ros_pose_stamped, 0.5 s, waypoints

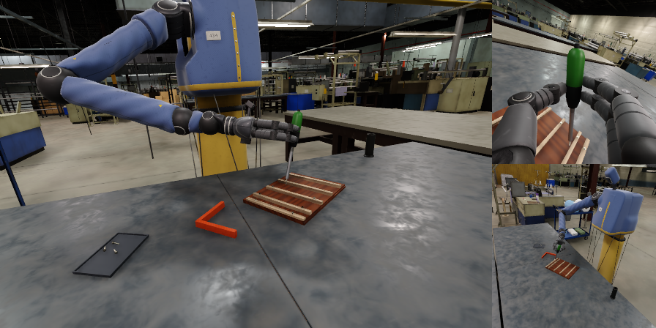R 717 45 230, 52 84 -14, 84 -47 26, 23, tips 0 -23 176, 15 22 178, -15 22 178. Base. Camera 1343 -292 374, -91 27 -31, 30 95 -6
pose: {position: {x: 0.7175, y: 0.0447, z: 0.2301}, orientation: {x: -0.605, y: -0.454, z: -0.609, w: 0.239}}
gripper: {position: 0.0226}
thumb: {thumb_x: 0.0000, thumb_y: -0.0233, thumb_z: 0.1764}
index: {index_x: 0.0152, index_y: 0.0219, index_z: 0.1779}
middle: {middle_x: -0.0152, middle_y: 0.0217, middle_z: 0.1775}
base: {forward: 0.0000, left: 0.0000, turn_left: 0.000}

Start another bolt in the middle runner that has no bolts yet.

pose: {position: {x: 0.7242, y: 0.1475, z: 0.2151}, orientation: {x: -0.611, y: -0.359, z: -0.612, w: 0.353}}
gripper: {position: 0.0086}
thumb: {thumb_x: 0.0000, thumb_y: 0.0011, thumb_z: 0.1660}
index: {index_x: 0.0152, index_y: 0.0012, index_z: 0.1699}
middle: {middle_x: -0.0152, middle_y: 0.0010, middle_z: 0.1697}
base: {forward: 0.0000, left: -0.0003, turn_left: 0.000}
